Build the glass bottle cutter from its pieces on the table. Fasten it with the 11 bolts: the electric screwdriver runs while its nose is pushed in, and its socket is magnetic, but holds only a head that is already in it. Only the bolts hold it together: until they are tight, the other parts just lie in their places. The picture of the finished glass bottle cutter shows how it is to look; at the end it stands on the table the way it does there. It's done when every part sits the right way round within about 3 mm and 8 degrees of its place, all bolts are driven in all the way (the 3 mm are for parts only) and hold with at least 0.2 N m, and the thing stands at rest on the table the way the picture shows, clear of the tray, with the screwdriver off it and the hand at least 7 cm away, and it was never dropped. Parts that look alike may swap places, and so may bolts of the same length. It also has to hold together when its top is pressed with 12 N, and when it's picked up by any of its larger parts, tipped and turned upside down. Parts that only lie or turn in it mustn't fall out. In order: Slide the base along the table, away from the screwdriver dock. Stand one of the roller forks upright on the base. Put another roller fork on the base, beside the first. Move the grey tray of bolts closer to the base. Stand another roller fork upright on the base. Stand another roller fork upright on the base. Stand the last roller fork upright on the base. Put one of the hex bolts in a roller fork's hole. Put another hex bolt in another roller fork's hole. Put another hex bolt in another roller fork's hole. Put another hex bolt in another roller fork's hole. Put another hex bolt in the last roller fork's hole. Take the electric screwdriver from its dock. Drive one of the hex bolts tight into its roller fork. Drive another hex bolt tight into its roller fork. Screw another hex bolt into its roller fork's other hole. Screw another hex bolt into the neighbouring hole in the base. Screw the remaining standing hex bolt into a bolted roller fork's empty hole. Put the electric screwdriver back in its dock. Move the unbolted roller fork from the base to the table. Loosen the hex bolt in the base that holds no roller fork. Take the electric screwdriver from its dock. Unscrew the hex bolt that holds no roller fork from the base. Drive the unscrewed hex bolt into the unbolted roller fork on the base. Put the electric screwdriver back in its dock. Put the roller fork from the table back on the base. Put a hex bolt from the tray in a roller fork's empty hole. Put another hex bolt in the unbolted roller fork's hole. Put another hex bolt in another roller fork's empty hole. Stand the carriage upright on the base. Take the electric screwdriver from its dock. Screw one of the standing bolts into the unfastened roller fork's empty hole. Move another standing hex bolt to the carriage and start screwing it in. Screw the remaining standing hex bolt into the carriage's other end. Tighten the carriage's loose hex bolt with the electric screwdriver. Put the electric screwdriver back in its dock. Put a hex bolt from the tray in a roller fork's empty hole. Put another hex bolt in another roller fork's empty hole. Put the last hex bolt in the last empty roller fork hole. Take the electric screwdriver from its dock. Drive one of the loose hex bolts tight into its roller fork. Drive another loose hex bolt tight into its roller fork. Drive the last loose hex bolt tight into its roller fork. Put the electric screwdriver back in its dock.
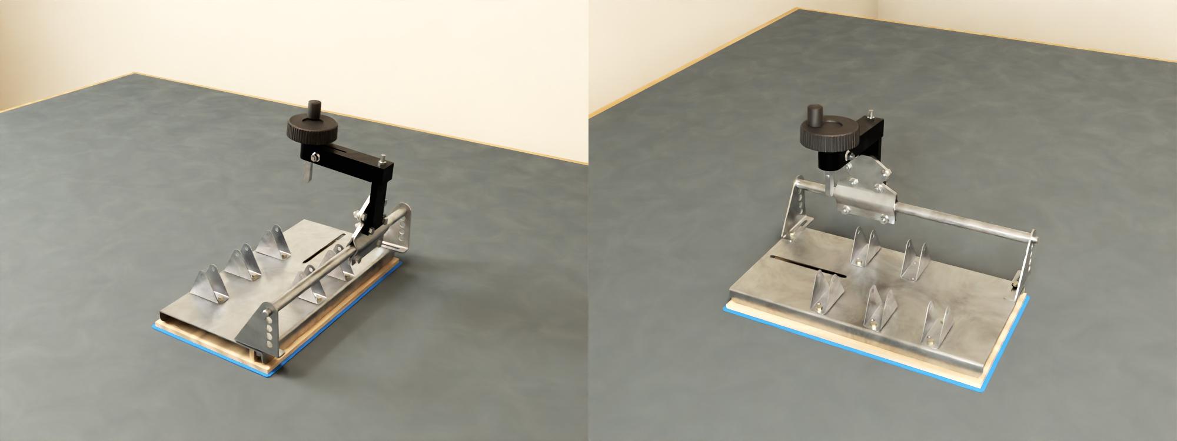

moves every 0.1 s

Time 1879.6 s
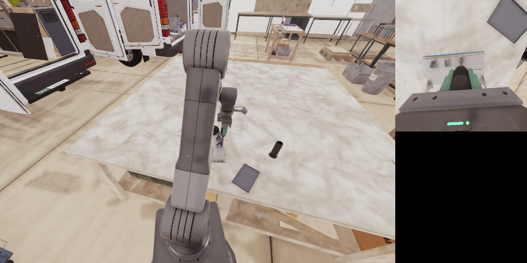C543 R536649406501600500495500400032e505529345

R498498500
R499496500
R499494499
R498491499
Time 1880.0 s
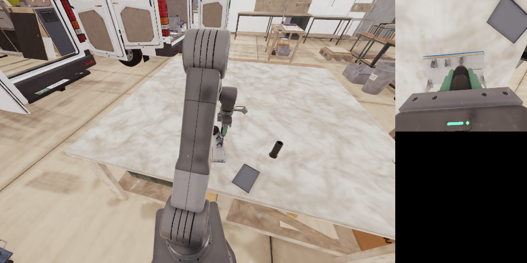C543 R536648406500600499495500400032e504528344

R498490499
R499491500
R500491501
R500487503
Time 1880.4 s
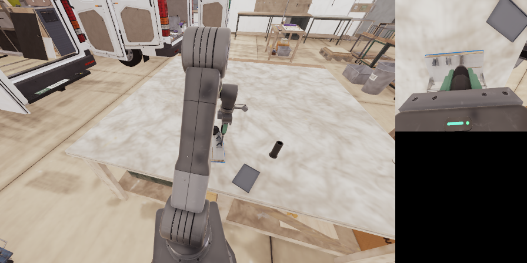C543 R536645406500600500495500400032e504527342

R499481505
R499478509
R499478514
R499486519
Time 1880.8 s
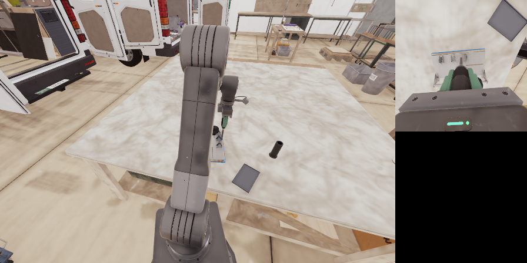C543 R536636412500600500495500400032e503526341

R499498521
R499510519
R499515516
R500514509
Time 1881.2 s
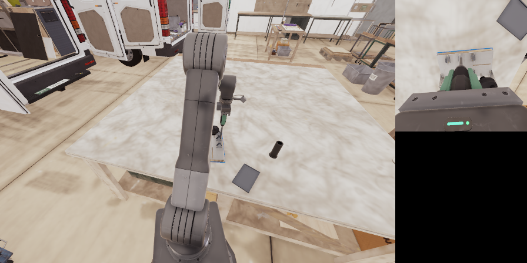C543 R536640419500600500495500400032e504531348

R501509504
R501504500
hold
R499499499
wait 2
